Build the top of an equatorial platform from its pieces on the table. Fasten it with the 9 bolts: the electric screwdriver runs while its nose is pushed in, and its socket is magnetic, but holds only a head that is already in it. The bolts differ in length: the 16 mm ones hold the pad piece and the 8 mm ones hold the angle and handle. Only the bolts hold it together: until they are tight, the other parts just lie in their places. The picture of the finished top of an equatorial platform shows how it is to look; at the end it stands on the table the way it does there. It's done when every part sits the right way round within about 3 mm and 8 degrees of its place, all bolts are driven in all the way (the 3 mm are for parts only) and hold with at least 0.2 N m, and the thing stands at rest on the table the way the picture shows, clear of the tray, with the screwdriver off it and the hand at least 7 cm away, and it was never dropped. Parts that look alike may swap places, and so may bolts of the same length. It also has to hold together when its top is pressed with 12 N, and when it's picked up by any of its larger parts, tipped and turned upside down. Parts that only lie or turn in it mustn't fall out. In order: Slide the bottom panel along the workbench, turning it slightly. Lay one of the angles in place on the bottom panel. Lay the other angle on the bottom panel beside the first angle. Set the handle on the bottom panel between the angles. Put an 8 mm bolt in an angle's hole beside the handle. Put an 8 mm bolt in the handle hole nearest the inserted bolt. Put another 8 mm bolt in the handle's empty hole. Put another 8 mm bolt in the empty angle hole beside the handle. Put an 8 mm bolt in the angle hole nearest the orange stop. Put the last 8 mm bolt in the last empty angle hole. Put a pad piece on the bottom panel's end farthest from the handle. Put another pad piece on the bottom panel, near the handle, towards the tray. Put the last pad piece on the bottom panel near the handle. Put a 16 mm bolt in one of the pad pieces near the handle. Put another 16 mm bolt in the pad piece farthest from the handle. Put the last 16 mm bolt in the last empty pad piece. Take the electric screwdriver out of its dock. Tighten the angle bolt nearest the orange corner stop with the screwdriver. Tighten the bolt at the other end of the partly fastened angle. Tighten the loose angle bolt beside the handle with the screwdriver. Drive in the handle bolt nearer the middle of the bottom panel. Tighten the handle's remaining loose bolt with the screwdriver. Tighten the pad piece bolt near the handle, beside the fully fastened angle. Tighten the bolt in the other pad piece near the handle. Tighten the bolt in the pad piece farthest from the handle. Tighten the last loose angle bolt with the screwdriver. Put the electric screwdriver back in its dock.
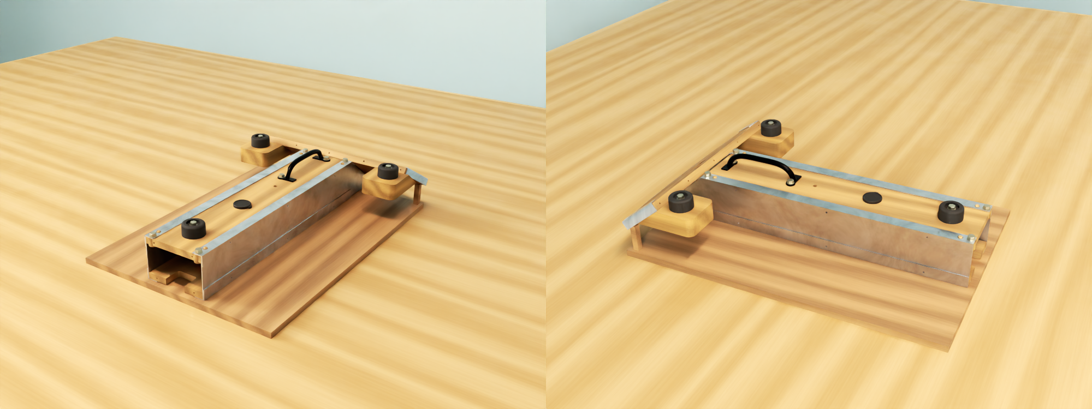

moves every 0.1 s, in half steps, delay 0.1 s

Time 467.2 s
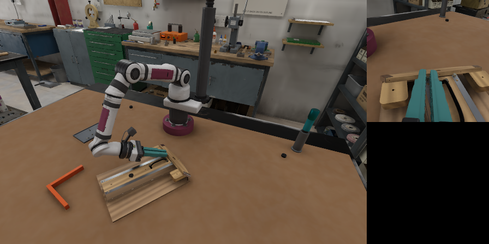C533 R488636393589535530532499405006

hold
hold
hold
hold
hold
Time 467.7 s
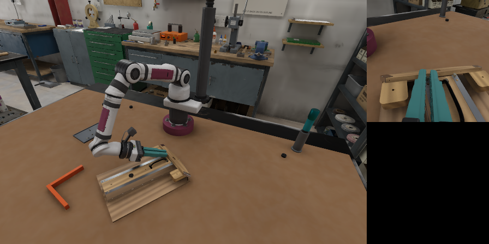C533 R488636393589535530532499405006

hold
hold
hold
hold
